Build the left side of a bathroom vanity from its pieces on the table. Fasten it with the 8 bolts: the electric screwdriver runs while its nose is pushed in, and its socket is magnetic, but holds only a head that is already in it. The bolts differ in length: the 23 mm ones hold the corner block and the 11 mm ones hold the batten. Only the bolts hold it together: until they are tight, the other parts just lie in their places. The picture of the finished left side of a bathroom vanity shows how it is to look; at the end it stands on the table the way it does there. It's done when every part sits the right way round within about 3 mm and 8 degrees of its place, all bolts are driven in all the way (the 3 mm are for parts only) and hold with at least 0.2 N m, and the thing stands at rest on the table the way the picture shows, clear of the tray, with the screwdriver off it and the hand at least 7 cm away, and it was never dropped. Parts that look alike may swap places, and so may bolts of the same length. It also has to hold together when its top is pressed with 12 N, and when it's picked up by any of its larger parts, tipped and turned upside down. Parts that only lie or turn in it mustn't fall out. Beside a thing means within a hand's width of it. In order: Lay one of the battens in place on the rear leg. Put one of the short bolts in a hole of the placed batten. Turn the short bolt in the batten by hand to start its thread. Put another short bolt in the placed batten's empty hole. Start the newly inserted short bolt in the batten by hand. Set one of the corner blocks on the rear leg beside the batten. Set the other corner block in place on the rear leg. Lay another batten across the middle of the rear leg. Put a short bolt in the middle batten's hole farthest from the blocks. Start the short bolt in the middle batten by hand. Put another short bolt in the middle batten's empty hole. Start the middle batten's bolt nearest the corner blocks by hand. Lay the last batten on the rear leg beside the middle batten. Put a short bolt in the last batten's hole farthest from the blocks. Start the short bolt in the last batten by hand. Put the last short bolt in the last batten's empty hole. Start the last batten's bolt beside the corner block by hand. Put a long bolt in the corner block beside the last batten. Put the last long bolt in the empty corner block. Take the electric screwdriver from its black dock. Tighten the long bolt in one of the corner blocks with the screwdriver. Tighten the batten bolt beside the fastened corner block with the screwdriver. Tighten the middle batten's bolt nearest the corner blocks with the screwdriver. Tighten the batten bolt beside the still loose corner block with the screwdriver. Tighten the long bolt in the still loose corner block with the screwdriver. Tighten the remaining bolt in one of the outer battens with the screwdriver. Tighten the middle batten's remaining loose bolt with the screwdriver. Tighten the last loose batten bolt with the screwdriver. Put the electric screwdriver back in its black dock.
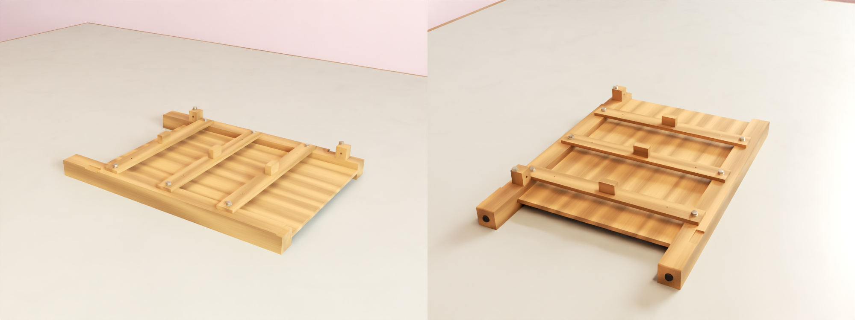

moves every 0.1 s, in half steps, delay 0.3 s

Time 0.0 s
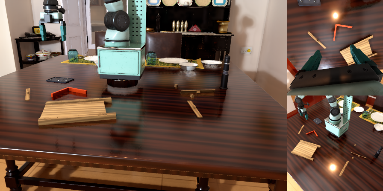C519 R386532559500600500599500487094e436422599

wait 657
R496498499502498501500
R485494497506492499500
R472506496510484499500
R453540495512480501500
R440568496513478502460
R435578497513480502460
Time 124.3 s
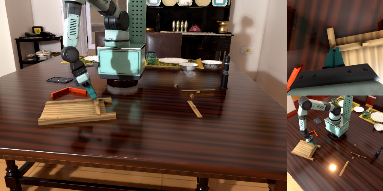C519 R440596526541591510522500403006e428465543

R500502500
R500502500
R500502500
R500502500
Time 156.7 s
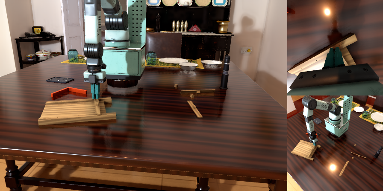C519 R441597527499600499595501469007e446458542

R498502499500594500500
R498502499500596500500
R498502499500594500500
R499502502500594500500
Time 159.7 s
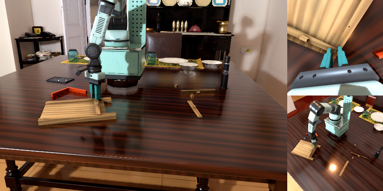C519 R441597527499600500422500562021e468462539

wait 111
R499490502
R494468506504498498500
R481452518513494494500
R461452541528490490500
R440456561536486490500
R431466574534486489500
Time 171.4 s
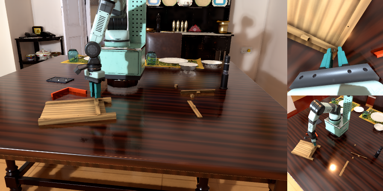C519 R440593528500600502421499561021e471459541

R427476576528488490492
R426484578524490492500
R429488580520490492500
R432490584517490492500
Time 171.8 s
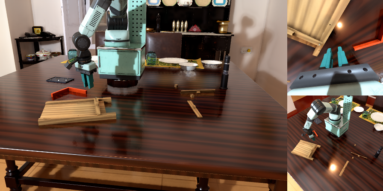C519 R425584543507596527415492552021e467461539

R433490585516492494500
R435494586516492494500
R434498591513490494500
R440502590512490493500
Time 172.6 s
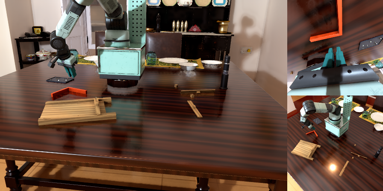C519 R398581577511587548408491538013e441468537

R456508588509490494500
R455510593509490494500
R457514594507488493500
R460522596508486491500
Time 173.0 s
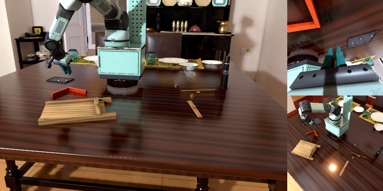C519 R387582596511582555405492531013e426474539

R466530588507486493500
R474540574504484493500
R482546553502486494500
R490544529502492497500
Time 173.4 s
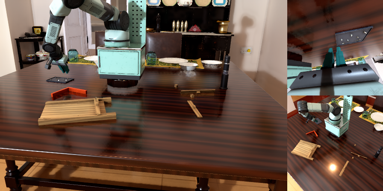C519 R378586617511578561402497522013e411481544

R496532509
R499516502
hold
hold
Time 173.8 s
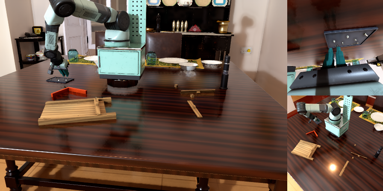C519 R375596626509577564401500514013e403490547

hold
hold
hold
hold
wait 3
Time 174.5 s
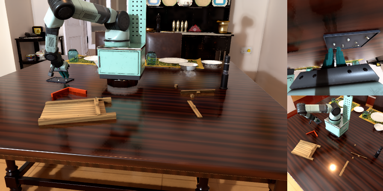C519 R375597626509577564401500514013e403490547

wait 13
R500502500
R499506502
R501508503
R501508503
R501508503
R501508503
R501506503
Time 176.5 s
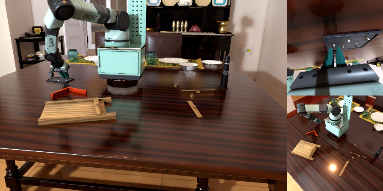C519 R375598627509577564401500514013e402491547

R501506503
R500506500
R500506500
hold
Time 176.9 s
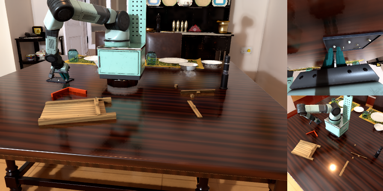C519 R375600627509577564401500514013e401493548

R500502500
R498502499
R500502500
R500502500
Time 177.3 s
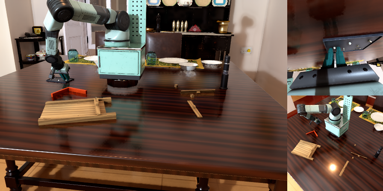C519 R375601627509577564401500514013e401493548

R500502500
R500500500
hold
hold
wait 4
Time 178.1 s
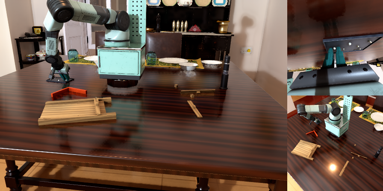C519 R375601627509577564401500514013e401494548

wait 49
R498500499500500500488
hold
hold
hold
hold
hold
hold
hold
hold
hold
hold
hold
hold
hold
R501484498
R503460495499498497500
R511442476496488488500
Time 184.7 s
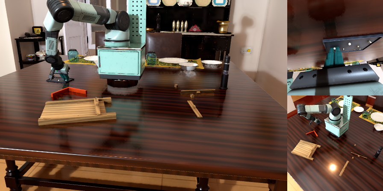C519 R374601627509577564401500514006e401494548

R522436450494478477500
R530444426493470471500
R536456414491470470500
R541466407491472470500
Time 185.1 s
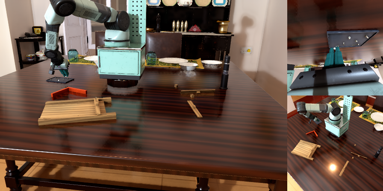C519 R377590622510578562401508505006e407482546

R539472406489474473500
R539478406488476475500
R541484402488476475500
R541488402488478478500
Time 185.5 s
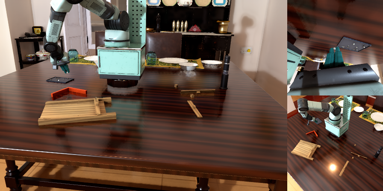C519 R386581600513580559407530480006e420470544

R542488401489480481500
R544490402489480481500
R544490402487480479500
R541490400486480481500
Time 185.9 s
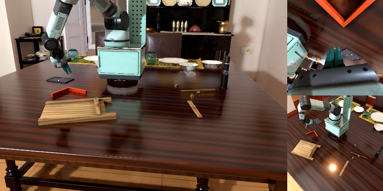C519 R394579581516582556416541464006e430463543

R540492397485480483500e514486504
R541494400485480483500
R541496402486480481500
R543498406485480483500
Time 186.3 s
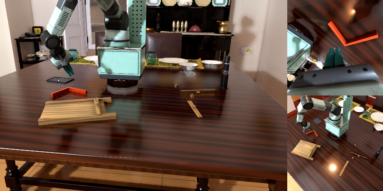C519 R404577560520584551429548448006e436460543

R543500406485480483500
R548500402482478483500
R549502408482478483500
R552504405481476482500
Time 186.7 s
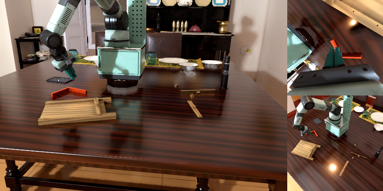C519 R413576539523586545445550433006e438460542

R548506407481476482500
R548508407478476483500
R549510408478474483500
R551516409473472482500
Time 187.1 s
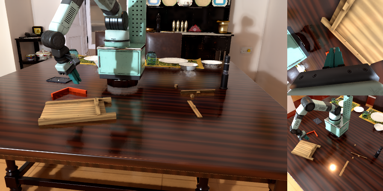C519 R424576518527588538465546418006e440463540

R551520414472470481500
R551526414466466479500
R548534417463464480500
R542542427462464482500
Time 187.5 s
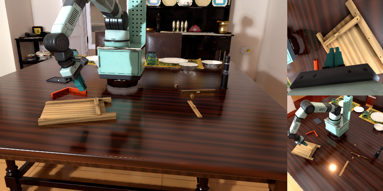C519 R436579499533590528490533406006e439470537

R534548441464468486500
R526548462472478491500
R517544482486490496500
R508530496
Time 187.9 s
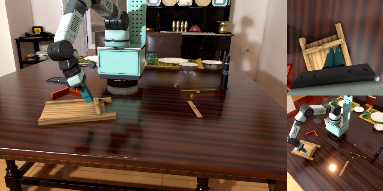C519 R445588483540591513518506402006e436479533

hold
hold
hold
hold
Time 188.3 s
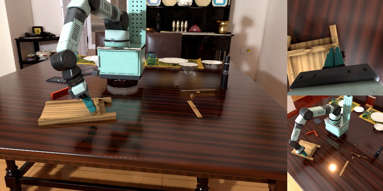C519 R448594481541591509523500403006e435484532

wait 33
R502502501
R504502501
R507504500
R509504501
R508506503
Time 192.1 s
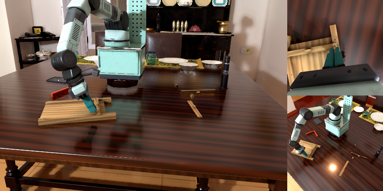C519 R448594481541591509523500403006e435484532

R506504502
R506504502
hold
hold
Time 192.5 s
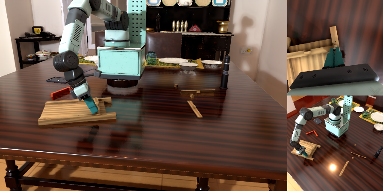C519 R450596481541591509523500403006e436484532

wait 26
R500502500
hold
R500502500
R500502500
hold
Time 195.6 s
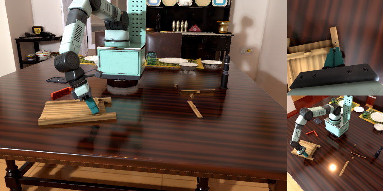C519 R450596481541591509523500403006e436484532

R500502500
R500504500
hold
R500502500
R500502500
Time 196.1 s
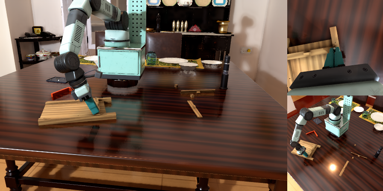C519 R450596481541591509523500403006e436485532

hold
R500502500
R500504500
R500500500
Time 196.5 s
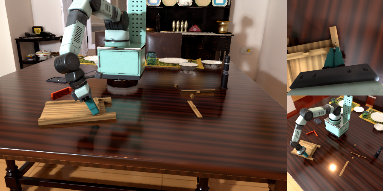C519 R450597481541591509523500403006e436485532

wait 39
R502500501
R502498501
R502498501497500501500
hold
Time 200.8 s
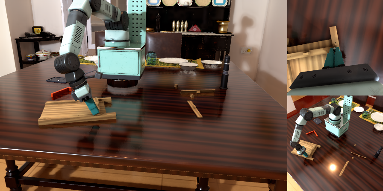C519 R450597482541591509523500403006e436485532

R500500500500500500500
hold
hold
hold
